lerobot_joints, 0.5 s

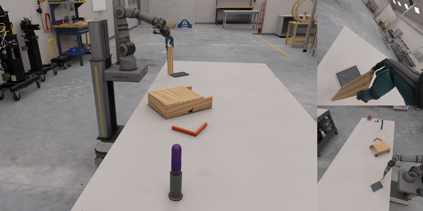R joints 25 -18 22 126 46 56 -84, 379 96 246, 6 -3 -100, 53 85 1, 38, tips 12 5 105, 13 72 106, 5 38 52. Torso joints 487. Base. Camera 651 -1865 607, -17 90 -40, 98 18 -1
{"j1.pos": 25.2, "j2.pos": -17.8, "j3.pos": 22.2, "j4.pos": 126.4, "j5.pos": 46.4, "j6.pos": 56.0, "j7.pos": -83.7, "grip.pos": 47, "thumb_x.pos": 11.9, "thumb_y.pos": 5.0, "thumb_z.pos": 104.9, "index_x.pos": 12.5, "index_y.pos": 72.4, "index_z.pos": 105.7, "middle_x.pos": 5.3, "middle_y.pos": 38.0, "middle_z.pos": 52.3, "t1.pos": 487.2, "forward.pos": 0.0, "left.pos": 0.0, "turn_left.pos": 0.0}

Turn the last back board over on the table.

{"j1.pos": 27.6, "j2.pos": -12.7, "j3.pos": 13.7, "j4.pos": 128.3, "j5.pos": 45.1, "j6.pos": 67.2, "j7.pos": -88.0, "grip.pos": 28, "thumb_x.pos": 12.7, "thumb_y.pos": 15.2, "thumb_z.pos": 104.6, "index_x.pos": 13.6, "index_y.pos": 62.2, "index_z.pos": 105.5, "middle_x.pos": 5.3, "middle_y.pos": 38.0, "middle_z.pos": 52.2, "t1.pos": 487.2, "forward.pos": 0.0, "left.pos": 0.0, "turn_left.pos": 0.0}
